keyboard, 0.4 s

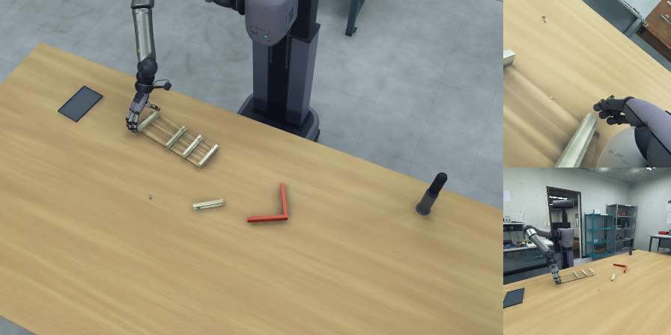R -399 1529 1164, 16 98 -13, -62 0 -78, 81, tips 13 -23 96, 18 102 97, 3 102 98, -11 103 94. Base. Camera 1552, -1 85 53, 100 1 0

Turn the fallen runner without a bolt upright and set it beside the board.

> d1 f2 thumb 0 2 2 index 0 -5 3 middle 0 -4 2 ring 0 -3 2
